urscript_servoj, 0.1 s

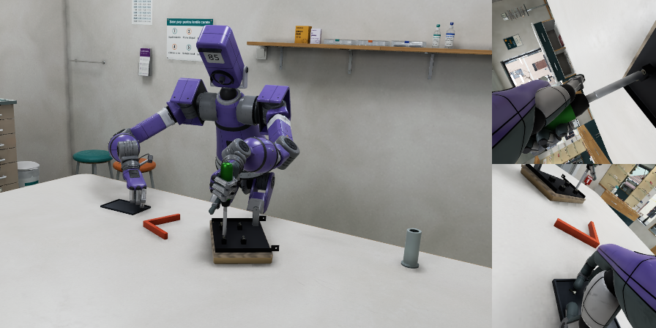R joints 76 47 -48 100 63 -55 -4, 570 -144 762, 7 7 -100, 72 69 10, 13, tips 17 25 105, 18 62 108, 6 43 74, -10 40 66. L joints 99 25 -47 57 7 -44 -35, 825 305 926, 59 73 -33, -75 65 10, 0, tips 66 -95 79, 21 -31 72, 5 -28 60, -10 -25 54. Torso joints 312. Base. Camera 2004 725 1324, -92 -31 -23, -33 94 4
servoj([1.3328, 0.8157, -0.8459, 1.7518, 1.1067, -0.9674, -0.0769]) # right
rq_move(220) # right
set_thumb([0.017, 0.025, 0.105]) # right
set_index([0.018, 0.062, 0.108]) # right
set_middle([0.006, 0.043, 0.074]) # right
set_ring([-0.010, 0.040, 0.066]) # right
servoj([1.7265, 0.4404, -0.8216, 1.0033, 0.1307, -0.7611, -0.6076]) # left
rq_move(255) # left
set_thumb([0.066, -0.095, 0.079]) # left
set_index([0.021, -0.031, 0.072]) # left
set_middle([0.005, -0.028, 0.060]) # left
set_ring([-0.010, -0.025, 0.054]) # left
set_torso([0.312])
set_base([0.000, 0.000, 0.0000])

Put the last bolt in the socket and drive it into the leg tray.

servoj([1.3171, 0.8202, -0.8458, 1.7470, 1.1089, -0.9467, -0.0889]) # right
rq_move(213) # right
set_thumb([0.017, 0.022, 0.106]) # right
set_ring([-0.010, 0.041, 0.066]) # right
servoj([1.7316, 0.4389, -0.8210, 1.0033, 0.1386, -0.7674, -0.6127]) # left
set_thumb([0.065, -0.095, 0.080]) # left
set_index([0.022, -0.031, 0.066]) # left
set_middle([0.005, -0.032, 0.059]) # left
set_ring([-0.011, -0.029, 0.051]) # left
